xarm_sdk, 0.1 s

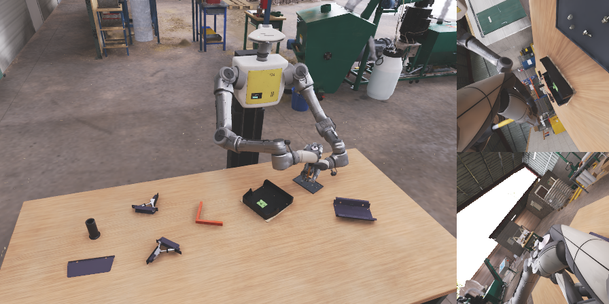R 650 84 1078, -64 77 4, 77 64 2, 0, tips 22 61 117, 21 38 77, 6 37 76, -10 33 70. L 693 35 890, 65 -72 -24, 74 68 -4, 0, tips 19 -45 123, 20 -56 124, 7 -48 68, -11 -46 61. Base. Camera 1674 -729 1892, -77 26 -58, 29 95 4
right.set_servo_cartesian([650.1, 83.7, 1077.9, 30.9, -87.4, -81.2])
right.set_gripper_position(0)
right.move_thumb(21.8, 60.9, 116.8)
right.move_index(21.2, 37.7, 77.1)
right.move_middle(5.8, 36.8, 76.3)
right.move_ring(-9.7, 33.2, 70.4)
left.set_servo_cartesian([693.3, 34.7, 890.5, -171.7, 76.0, 140.7])
left.set_gripper_position(0)
left.move_thumb(18.7, -45.1, 122.7)
left.move_index(19.9, -56.2, 123.7)
left.move_middle(7.2, -48.2, 68.3)
left.move_ring(-10.9, -45.9, 60.8)
base.move(0.0, 0.0, 0.0)

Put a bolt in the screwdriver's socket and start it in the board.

right.set_servo_cartesian([649.6, 83.8, 1078.5, 36.6, -87.8, -86.9])
right.move_thumb(24.2, 70.8, 111.4)
right.move_index(21.3, 48.5, 60.1)
right.move_middle(6.2, 47.8, 60.5)
right.move_ring(-10.4, 45.3, 56.4)
left.set_servo_cartesian([694.1, 34.8, 898.2, -171.7, 76.0, 140.7])
left.move_thumb(21.7, -51.1, 119.8)
left.move_index(20.6, -51.5, 121.4)
left.move_middle(7.2, -47.9, 69.0)
left.move_ring(-10.9, -45.1, 61.2)
base.move(0.0, 0.1, 0.0)
